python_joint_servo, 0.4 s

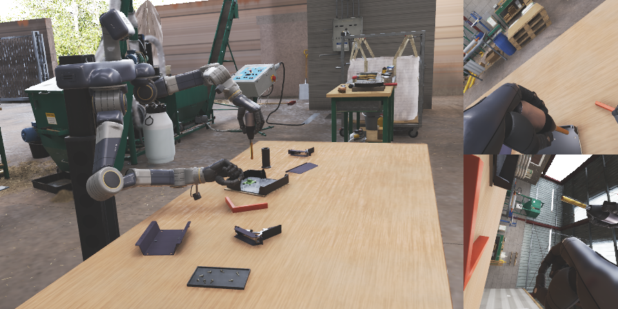R joints 77 37 -130 99 -79 -55 47, 521 -190 121, 81 -56 -19, 58 71 40, 0, tips 18 41 106, 19 53 107, 7 44 68, -10 42 60, -22 40 54. L joints 14 100 -89 85 67 -75 65, 553 -26 270, 0 0 -100, -99 17 0, 27, tips 15 -24 124, 24 -66 126, 6 -67 125, -10 -43 56, -22 -42 51. Torso joints 559. Base. Camera 683 -1692 580, -12 96 -23, 99 11 -6
right.servo_j([1.348, 0.637, -2.264, 1.734, -1.376, -0.966, 0.821])
right.gripper.move(0.000)
right.move_thumb(0.018, 0.041, 0.106)
right.move_index(0.019, 0.053, 0.107)
right.move_middle(0.007, 0.044, 0.068)
right.move_ring(-0.010, 0.042, 0.060)
right.move_little(-0.022, 0.040, 0.054)
left.servo_j([0.239, 1.748, -1.553, 1.478, 1.165, -1.308, 1.140])
left.gripper.move(0.027)
left.move_thumb(0.015, -0.024, 0.124)
left.move_index(0.024, -0.066, 0.126)
left.move_middle(0.006, -0.067, 0.125)
left.move_ring(-0.010, -0.043, 0.056)
left.move_little(-0.022, -0.042, 0.051)
torso.move(0.559)
base.move(0.000, 0.000, 0.000)

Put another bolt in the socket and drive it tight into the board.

right.servo_j([1.138, 0.738, -2.172, 1.824, -1.121, -0.750, 0.359])
right.move_thumb(0.018, 0.042, 0.105)
right.move_index(0.019, 0.052, 0.106)
right.move_little(-0.021, 0.040, 0.054)
left.servo_j([0.156, 1.770, -1.530, 1.414, 1.180, -1.351, 1.140])
left.gripper.move(0.013)
left.move_thumb(0.017, -0.045, 0.118)
left.move_index(0.022, -0.054, 0.122)
left.move_middle(0.006, -0.060, 0.123)
